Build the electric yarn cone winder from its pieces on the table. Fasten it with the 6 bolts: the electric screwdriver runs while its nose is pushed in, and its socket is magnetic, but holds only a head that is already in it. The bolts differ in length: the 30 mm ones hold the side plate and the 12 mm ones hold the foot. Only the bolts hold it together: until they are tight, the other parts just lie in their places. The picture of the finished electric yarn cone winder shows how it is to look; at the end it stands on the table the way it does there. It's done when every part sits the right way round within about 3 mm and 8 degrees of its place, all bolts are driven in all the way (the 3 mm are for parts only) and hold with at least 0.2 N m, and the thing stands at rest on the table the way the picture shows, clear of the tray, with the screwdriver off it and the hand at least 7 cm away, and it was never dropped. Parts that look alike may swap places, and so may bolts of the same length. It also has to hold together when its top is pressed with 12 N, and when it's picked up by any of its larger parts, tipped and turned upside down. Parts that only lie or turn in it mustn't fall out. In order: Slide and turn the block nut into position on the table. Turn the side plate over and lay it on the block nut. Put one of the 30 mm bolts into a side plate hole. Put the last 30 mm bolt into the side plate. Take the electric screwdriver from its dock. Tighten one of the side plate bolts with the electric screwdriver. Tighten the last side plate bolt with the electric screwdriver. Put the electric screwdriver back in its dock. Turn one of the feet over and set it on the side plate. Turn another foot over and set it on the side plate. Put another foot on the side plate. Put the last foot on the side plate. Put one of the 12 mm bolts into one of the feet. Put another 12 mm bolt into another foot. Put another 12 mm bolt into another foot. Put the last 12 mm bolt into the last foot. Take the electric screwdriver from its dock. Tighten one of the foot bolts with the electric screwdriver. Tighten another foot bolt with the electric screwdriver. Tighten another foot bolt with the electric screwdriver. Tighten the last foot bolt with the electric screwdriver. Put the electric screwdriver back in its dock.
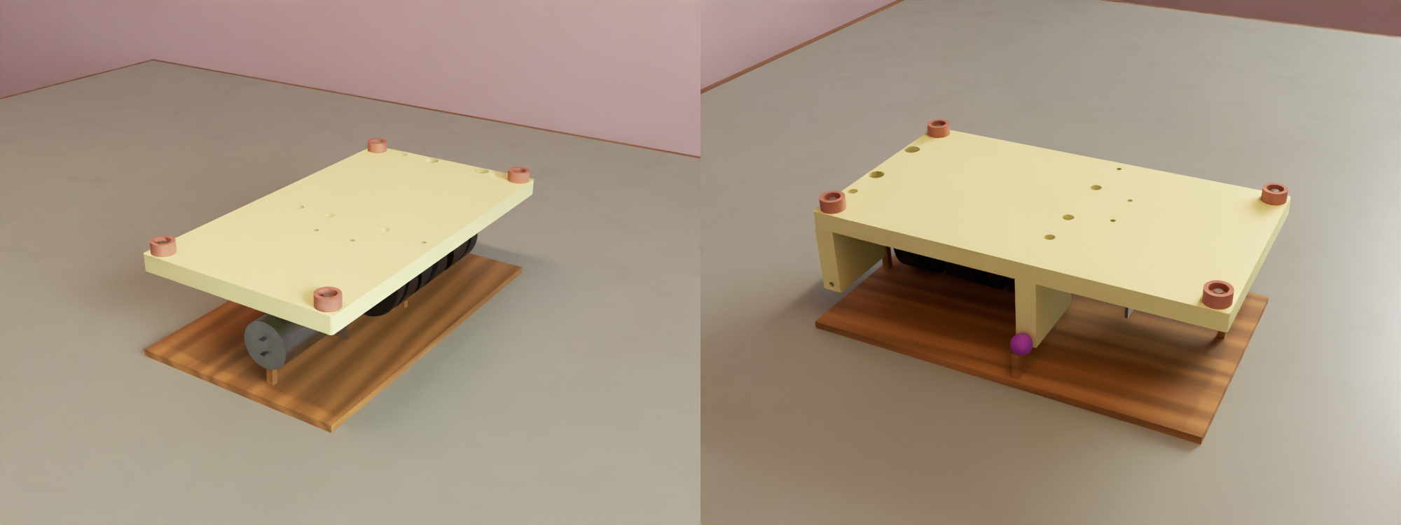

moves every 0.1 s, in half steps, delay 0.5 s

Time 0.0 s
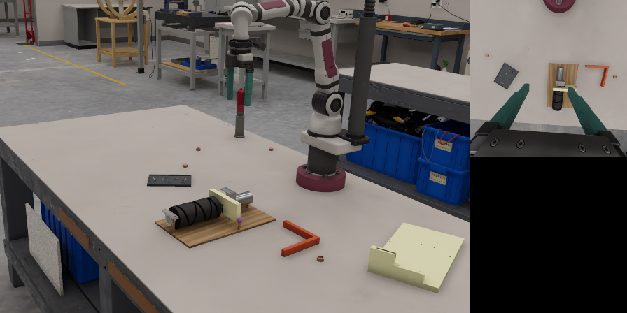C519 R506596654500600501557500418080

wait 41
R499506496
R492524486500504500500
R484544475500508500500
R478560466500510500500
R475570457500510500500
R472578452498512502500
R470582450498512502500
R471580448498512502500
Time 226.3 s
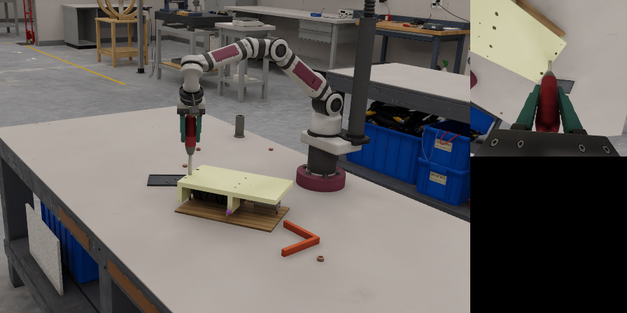C519 R471627652497594534400500491034

hold
hold
hold
hold
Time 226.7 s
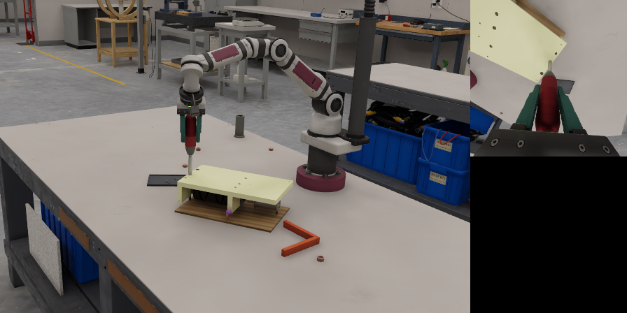C519 R471627652497594534400500491034

hold
hold
R500506500
hold
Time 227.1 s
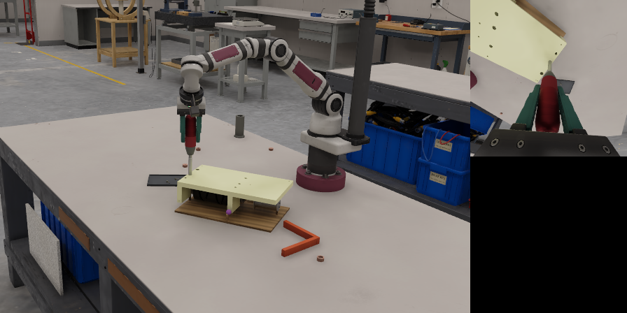C519 R471627652497594534400500491034

R500508500
hold
hold
hold
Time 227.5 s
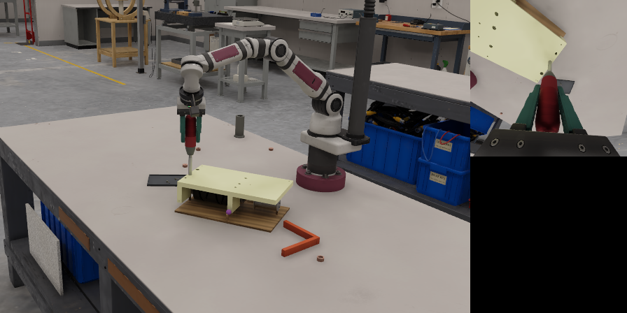C519 R471627652497594534400500491034

hold
R500508500
hold
hold
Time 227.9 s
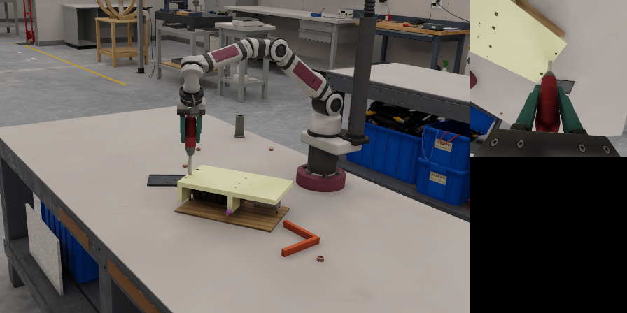C519 R471628652497594534400500491034

hold
hold
hold
R500508500
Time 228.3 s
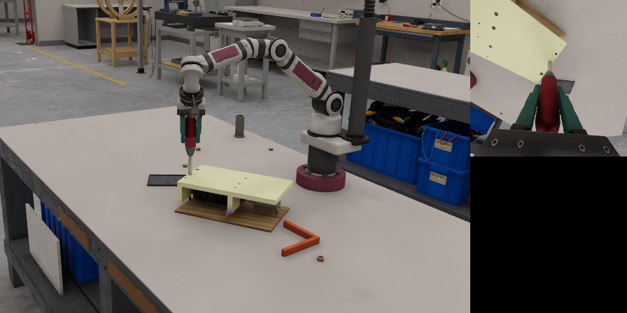C519 R471628652497594534400500491034

hold
hold
hold
hold
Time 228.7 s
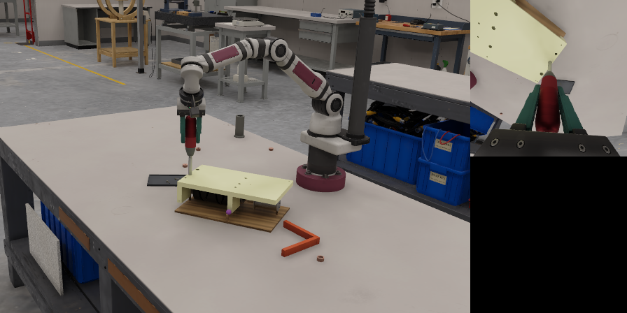C519 R471628652497594534400500491034

hold
hold
R500508500
hold
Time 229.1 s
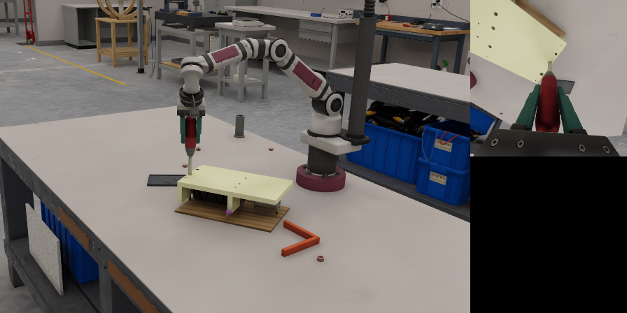C519 R471628652497594534400500491034

hold
hold
R500506500
hold
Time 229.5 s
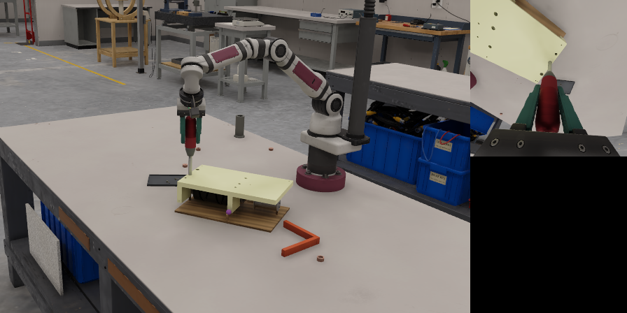C519 R471628652497594534400500491034

hold
hold
hold
hold
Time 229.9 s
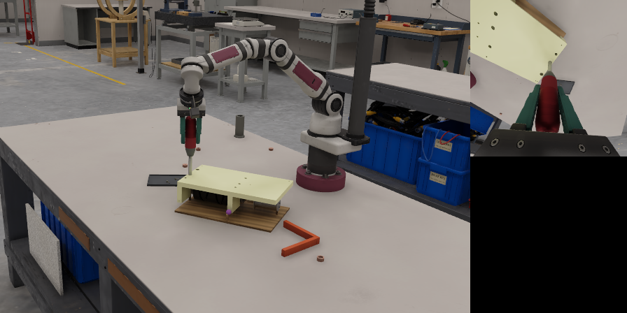C519 R471628652497594534400500491034

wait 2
R500496500
R500484500
R502474502
R503462509
R506462523
R510468545
R514478568
R517484584
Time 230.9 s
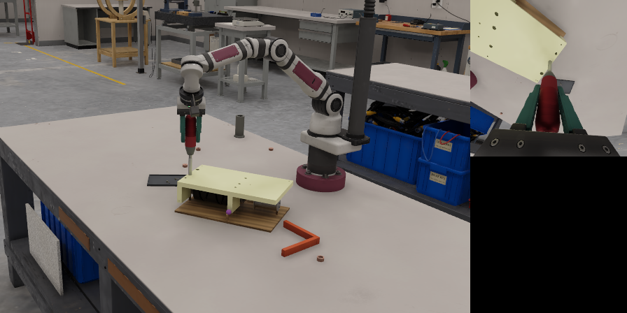C519 R471626652497594534400500491034

R519490599
R520494605
R521496607
R524498606
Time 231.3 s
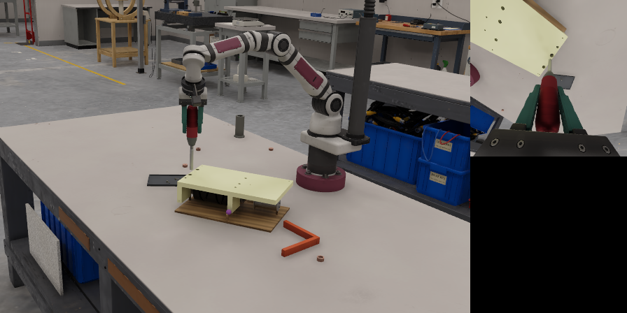C519 R472620658496594534400500491033

R521498607
R521498607
R522498605
R522498605
